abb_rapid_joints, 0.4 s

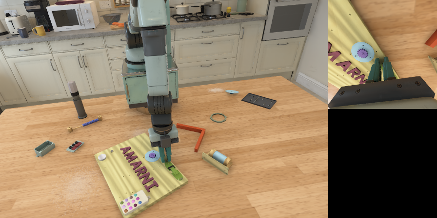R joints -7 54 -2 117 18 4 -16, 425 10 30, 10 0 -100, -8 100 -1, 12. Camera 945 -31 575, -84 8 -54, 13 99 -7
MoveAbsJ [-7.3,53.8,-2.0,117.0,17.6,3.9,-16.1], vmax, fine, tool0;
g_MoveTo 12.1;

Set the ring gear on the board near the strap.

MoveAbsJ [-7.6,52.7,-2.3,117.6,17.7,4.5,-16.0], vmax, fine, tool0;
